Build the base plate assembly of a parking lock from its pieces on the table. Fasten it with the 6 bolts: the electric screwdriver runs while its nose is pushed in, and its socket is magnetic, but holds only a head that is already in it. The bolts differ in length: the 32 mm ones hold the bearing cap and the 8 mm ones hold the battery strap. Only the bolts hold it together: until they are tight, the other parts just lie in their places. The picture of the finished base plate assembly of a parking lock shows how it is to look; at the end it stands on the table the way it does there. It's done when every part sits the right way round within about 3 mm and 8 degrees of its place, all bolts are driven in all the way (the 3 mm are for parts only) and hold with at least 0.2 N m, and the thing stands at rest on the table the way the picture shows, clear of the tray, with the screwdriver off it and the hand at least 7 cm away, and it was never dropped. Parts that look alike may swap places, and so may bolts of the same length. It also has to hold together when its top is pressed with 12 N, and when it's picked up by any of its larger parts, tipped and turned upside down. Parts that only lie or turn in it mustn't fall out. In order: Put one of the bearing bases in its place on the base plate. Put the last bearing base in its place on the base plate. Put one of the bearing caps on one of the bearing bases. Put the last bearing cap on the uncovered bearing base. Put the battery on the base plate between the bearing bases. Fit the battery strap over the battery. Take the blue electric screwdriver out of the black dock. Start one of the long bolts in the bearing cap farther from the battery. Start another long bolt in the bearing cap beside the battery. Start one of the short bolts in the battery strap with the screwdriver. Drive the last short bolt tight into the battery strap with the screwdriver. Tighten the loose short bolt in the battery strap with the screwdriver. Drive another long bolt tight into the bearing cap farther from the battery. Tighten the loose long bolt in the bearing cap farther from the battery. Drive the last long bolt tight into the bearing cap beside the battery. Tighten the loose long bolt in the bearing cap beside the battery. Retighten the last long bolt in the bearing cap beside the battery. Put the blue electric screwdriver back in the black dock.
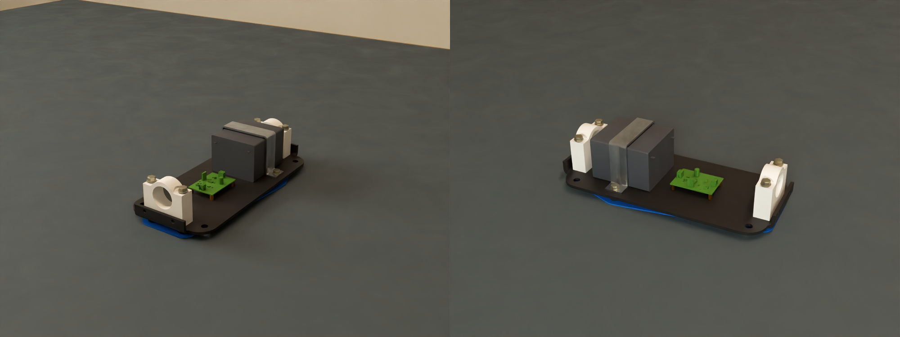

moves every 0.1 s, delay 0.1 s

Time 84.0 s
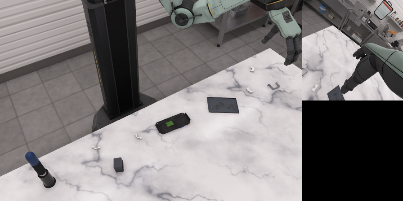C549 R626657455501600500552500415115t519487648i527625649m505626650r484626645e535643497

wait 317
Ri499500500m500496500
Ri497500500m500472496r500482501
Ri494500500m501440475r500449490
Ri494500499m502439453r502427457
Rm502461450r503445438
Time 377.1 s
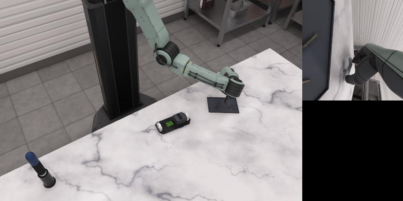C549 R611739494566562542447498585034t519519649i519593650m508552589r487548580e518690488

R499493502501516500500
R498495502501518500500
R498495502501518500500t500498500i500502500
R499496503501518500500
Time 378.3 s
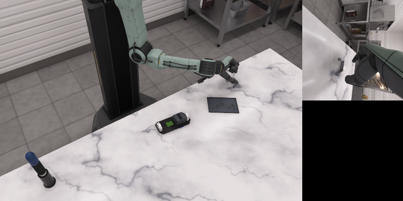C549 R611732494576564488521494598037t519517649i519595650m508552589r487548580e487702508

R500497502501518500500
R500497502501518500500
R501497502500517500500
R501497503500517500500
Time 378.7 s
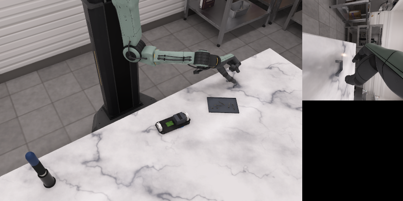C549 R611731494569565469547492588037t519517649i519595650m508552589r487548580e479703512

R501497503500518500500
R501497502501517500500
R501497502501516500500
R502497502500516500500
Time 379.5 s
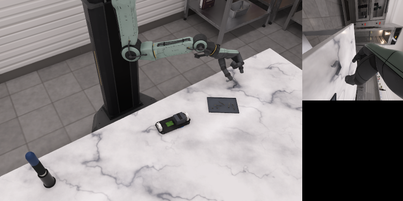C549 R611728495545567440584492554037t519517649i519595650m508552589r487548580e477703514

R502497501501518501500
R503497501500518500500
R503497502500518500500
R502497501501518501500
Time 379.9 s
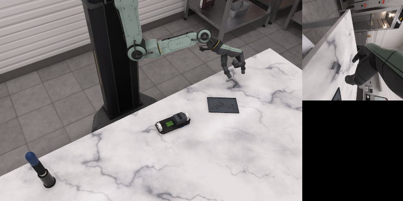C549 R611727495527568431595491529037t519517649i519595650m508552589r487548580e484703515

R502497500501518501500
R503497501501518501500
R503497501501518501500
R503498501501518501500
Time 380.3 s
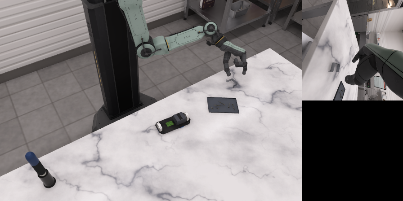C549 R611726495507569428600492502037t519517649i519595650m508552589r487548580e494701517

R503500501501518501500
R504501501501518501500
R504502501501518501500
R503503500501518501500
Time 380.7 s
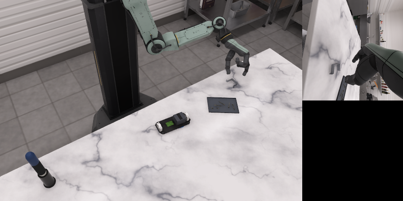C549 R612726496486570430596493474037t519517649i519595650m508552589r487548580e507698521

R502503500501518501500
R502503500501517501500
R503503499501517501500
R503503499501518501500
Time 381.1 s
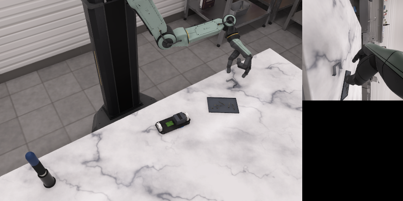C549 R612727496467571437586495449037t519517649i519595650m508552589r487548580e520692525

R502503499501518501500
R502504498501518500500
R502505498501517500500
R502506498501516501500
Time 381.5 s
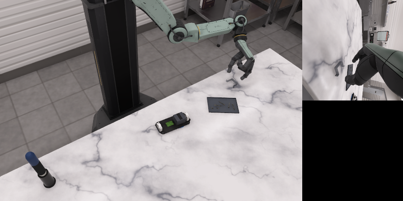C549 R612729496451571450569496427037t519517649i519595650m508552589r487548580e534684527

R502508498501513501500
R502510499501507500500
R500510500
hold
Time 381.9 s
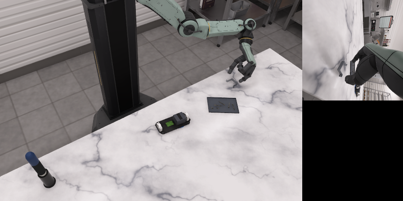C549 R613733496441571460554497416037t519517649i519595650m508552589r487548580e544675527

R500501500
hold
hold
hold
hold
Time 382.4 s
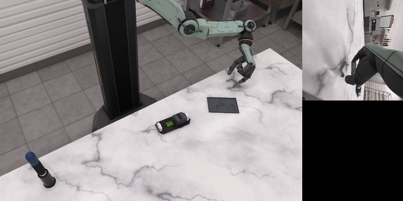C549 R613734496442571461554497416037t519517649i519595650m508552589r487548580e544675527

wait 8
R500501500
R500506500
R500511500
R500513500
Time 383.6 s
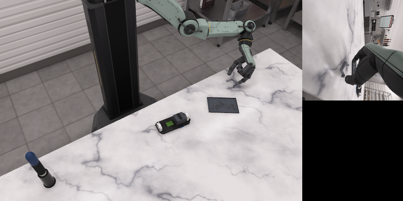C549 R613735496442571461554497416037t519517649i519595650m508552589r487548580e545675527

R501511500
R501508500
R500506500
R500503500
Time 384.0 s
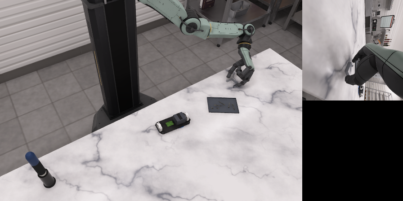C549 R613740496442571461554497416037t519517649i519595650m508552589r487548580e547673527

hold
hold
Rt500504500i500496500
Rt500508500i500493500
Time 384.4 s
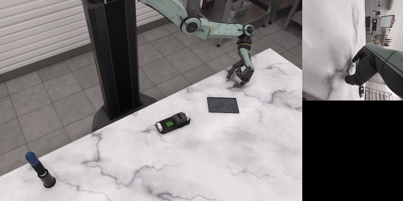C549 R613741496442571461554497416037t519517649i519595650m508552589r487548580e547672527

Rt500510500i500490500
Rt501511500i501489500
Rt500502500i500497500
Rt501505499i501494499m500500498r500500498
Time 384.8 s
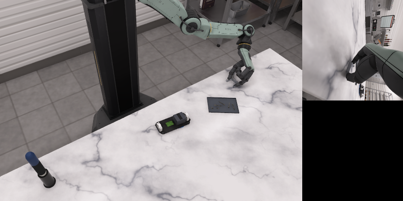C549 R613741496442571461554497416024t519526649i520586650m508552589r487548580e547672527

Rt501510497i501489497m500500496r500500496
Rt501511497i501488497
Rt501513497i502487497m500500496r500500496
Rm500500496r500500497
Rm500500496r500500497
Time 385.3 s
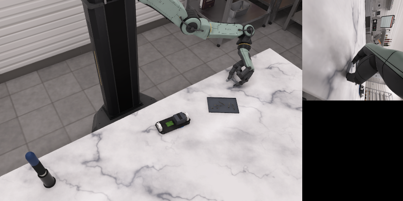C549 R613741496442571461554497416023t520526648i520585650m508553584r487549575e547673527

Rt501513498i501488498m500500496r500501497
Rm500500496r500501497
Rm500500496r500501497
Rr500501497
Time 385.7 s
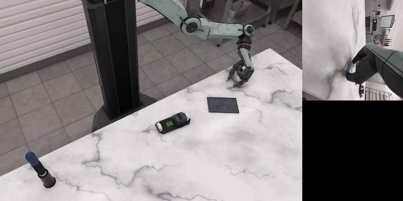C549 R613741496442571461554497416023t520527648i520585650m508553579r487549571e547673527

Rm500501498
Ri502487497r500501498
R500499499m500501499r500502499
R496494497
R492487495500500499500
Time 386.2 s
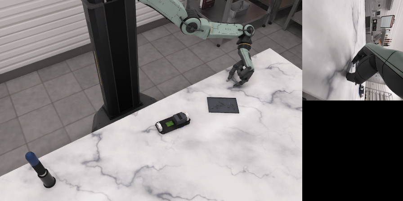C549 R613741496442571461554497416023t520527648i520585650m508554576r487552568e547673527

R490484493501500497500
R489482491502500496500
R487481490503500496500
R486480490503501495500
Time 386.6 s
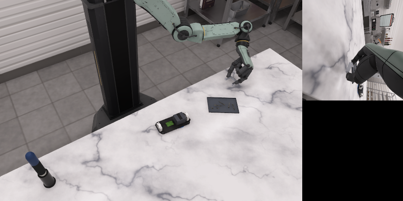C549 R609733492446575462554497416023t520526648i520585650m508554576r487552568e538681524

R485480489503501494500
R484479488504501493500
R481479486504501492500
R479480484505501491500
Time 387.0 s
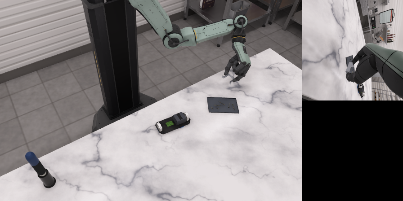C549 R602725488454583468553496415023t520526648i520585650m508554576r487552568e527689520

R478481483506501490500
R476482481506501488500
R473484478507501487500
R471486475508501486500
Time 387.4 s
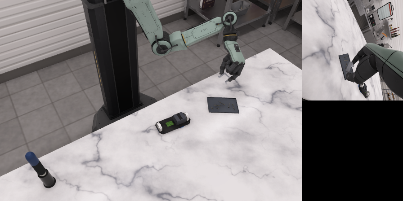C549 R592717480470592476551495414023t520526648i520585650m508554576r487552568e514696516

R470489474508502485500
R469491474508502485500
R468492475508501485500
R468494475508501485500
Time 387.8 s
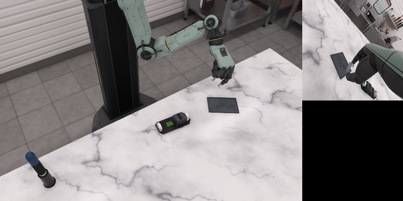C549 R580712470492599489548495413023t520527648i520584650m508554576r487552568e496701511

R470497476508502485500
R472498477508502485500
R474498479507501486500
R475499480506501488500
